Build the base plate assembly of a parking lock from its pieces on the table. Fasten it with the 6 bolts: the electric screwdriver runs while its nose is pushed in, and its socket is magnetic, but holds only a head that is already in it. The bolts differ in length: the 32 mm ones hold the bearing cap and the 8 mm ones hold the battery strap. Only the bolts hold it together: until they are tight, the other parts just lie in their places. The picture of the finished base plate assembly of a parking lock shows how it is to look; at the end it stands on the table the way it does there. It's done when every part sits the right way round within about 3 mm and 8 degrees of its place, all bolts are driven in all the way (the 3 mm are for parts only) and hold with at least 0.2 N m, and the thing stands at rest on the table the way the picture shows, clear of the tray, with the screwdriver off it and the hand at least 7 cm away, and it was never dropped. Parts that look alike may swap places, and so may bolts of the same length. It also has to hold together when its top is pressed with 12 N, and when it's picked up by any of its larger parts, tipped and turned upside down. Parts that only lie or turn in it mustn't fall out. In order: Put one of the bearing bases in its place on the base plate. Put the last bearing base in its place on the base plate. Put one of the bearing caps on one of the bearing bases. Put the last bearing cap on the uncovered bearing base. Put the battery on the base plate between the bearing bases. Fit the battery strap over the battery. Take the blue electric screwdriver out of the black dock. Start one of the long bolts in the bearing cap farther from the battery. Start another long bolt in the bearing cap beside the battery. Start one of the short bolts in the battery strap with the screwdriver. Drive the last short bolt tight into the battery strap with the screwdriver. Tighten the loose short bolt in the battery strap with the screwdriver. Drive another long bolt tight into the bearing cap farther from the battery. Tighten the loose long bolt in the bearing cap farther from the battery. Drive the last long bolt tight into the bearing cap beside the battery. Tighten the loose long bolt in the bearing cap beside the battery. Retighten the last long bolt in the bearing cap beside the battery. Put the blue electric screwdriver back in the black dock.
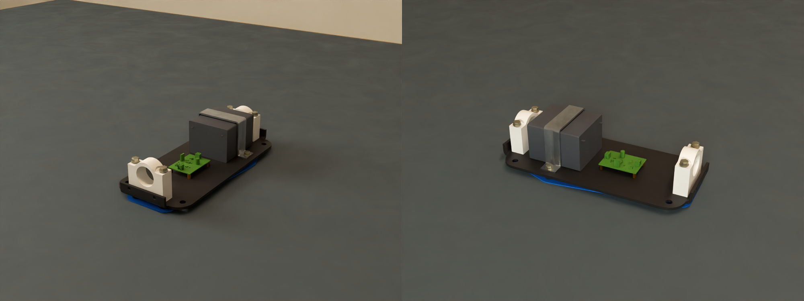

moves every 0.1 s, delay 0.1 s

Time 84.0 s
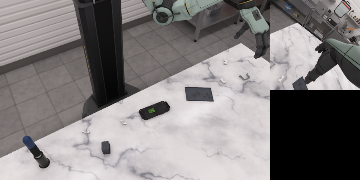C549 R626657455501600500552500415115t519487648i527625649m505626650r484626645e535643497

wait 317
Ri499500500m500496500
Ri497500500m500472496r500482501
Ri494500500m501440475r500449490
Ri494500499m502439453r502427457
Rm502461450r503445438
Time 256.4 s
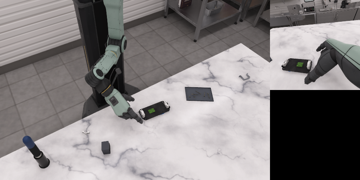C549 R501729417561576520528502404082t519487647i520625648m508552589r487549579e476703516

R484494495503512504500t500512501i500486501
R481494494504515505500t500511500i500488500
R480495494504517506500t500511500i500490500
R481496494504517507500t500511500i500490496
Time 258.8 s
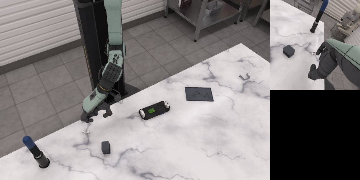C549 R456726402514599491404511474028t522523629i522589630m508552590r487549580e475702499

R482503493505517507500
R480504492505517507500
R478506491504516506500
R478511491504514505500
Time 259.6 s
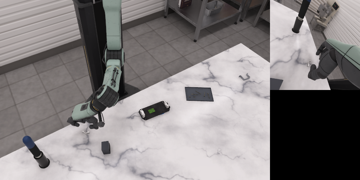C549 R441733397498600500401498515028t522523629i522589630m508552590r487549580e475697480

hold
hold
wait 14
R500501500
R500509500
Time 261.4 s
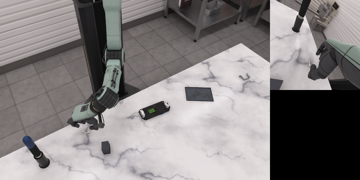C549 R441735397497600500401497514028t522523629i522589630m508552590r487549580e474697480

R500518501
R499522501
R499520500
R500516500
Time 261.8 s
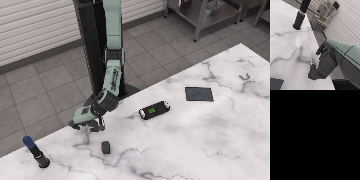C549 R440741397497600500401497514028t522523629i522589630m508552590r487549580e474698481

R500512500
R499506500
hold
hold
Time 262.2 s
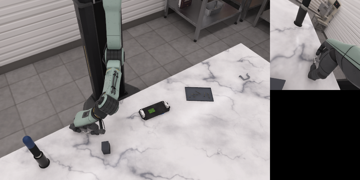C549 R440746397497600500401497514028t522523629i522589630m508552590r487549580e474698482

Rt500502500i500499500
Rt500505500i500495500
Rt500508500i501492500
Rt500511500i501490500
Rt500503500i500499500
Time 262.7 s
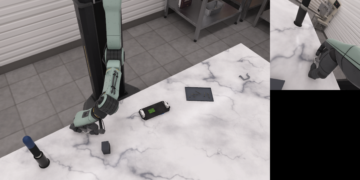C549 R440746397497600500401498514022t522527629i522585630m508552590r487549580e474698482

Rt500500499i500499499m500500498r500500498
Rm500499496r500500496
Rt500501499i500496499
Rt500502500m500500496r500500496
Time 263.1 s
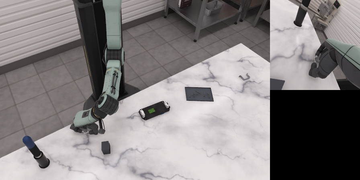C549 R440747397497600500401497514018t522530628i523582630m508552588r487549578e474698482

Rt500503500i500497500m500500496r500500497
Ri500497499m500500496r500500497
Rt501504499m500500496r500500497
R501497500i501496499m500500497r500501497
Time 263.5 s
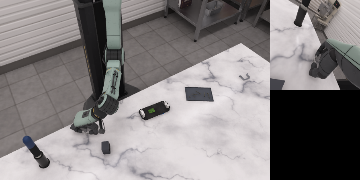C549 R440746397497600500401497514016t522531629i523581630m508552583r487549574e474698482

R501489499500498500500m500501497
R501484499500493500500t500503499r500501498
R501483499500487500500m500501498r499501498
R501484500500483500500
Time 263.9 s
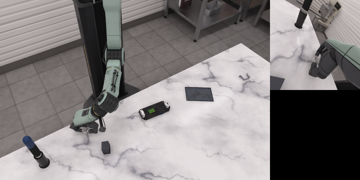C549 R440742396497600500400498510016t523531628i523581630m508553579r487550570e474698483

R501484500500482500500i500496499
R501486500500481500500
R500487499499481500500
R500488499499482500500
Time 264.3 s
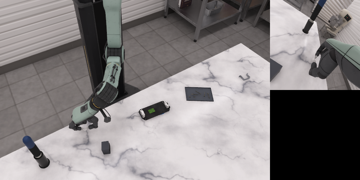C549 R441736396498600499402498482016t523531628i523581630m508553578r486551569e474700489

R500489499500482500500
R501490499500481500500
R500490499500481500500
R500490500500482500500
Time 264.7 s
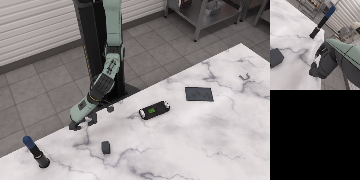C549 R441731396498600498411497455016t523531628i523581631m508553578r486551569e474701495

R501490499499482500500
R500492498499482500500
R501494497500482500500
R501498497500482500500
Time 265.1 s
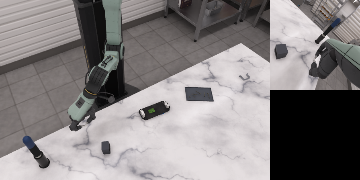C549 R441726395498600498427497432016t523531628i523581631m508553578r486551569e473702499

R501504497500481499500
R501509498499481499500
R500511499499482500500
R500512499500482500500
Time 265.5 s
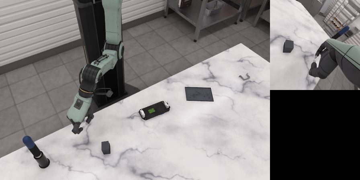C549 R441728394499600497449497414016t523531628i523581631m508553578r486551569e472702501

R500512499500482500500
R500512498499482499500
R500513499499482499500
R500514499500482500500
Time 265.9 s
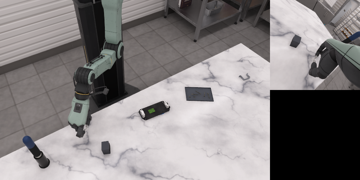C549 R441733393500600497475497403016t523531628i523581631m508553578r486551569e471703502

R500517499500482500500
R501518499500486500500i501496498
R501517499500493500500
R501512498
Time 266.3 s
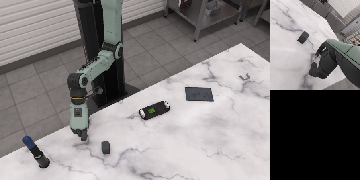C549 R441740393500600497501497400016t523531628i523581630m508553578r486551569e470702501

R500506499
hold
hold
hold
